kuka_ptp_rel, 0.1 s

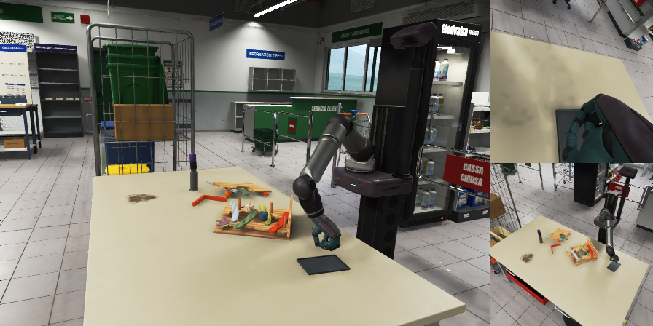R joints -32 67 2 54 27 69 -118, 519 380 31, 11 -10 -99, -73 66 -15, 0, tips 18 41 105, 19 54 107, 7 45 64, -10 43 57, -22 42 52. Torso joints 643. Base. Camera 1198 1263 573, -38 -90 -22, -92 38 3

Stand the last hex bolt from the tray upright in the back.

PTP_REL {A1 -0.27, A2 -0.68, A3 -0.92, A4 0.84, A5 -0.67, A6 -1.39, A7 0.75}
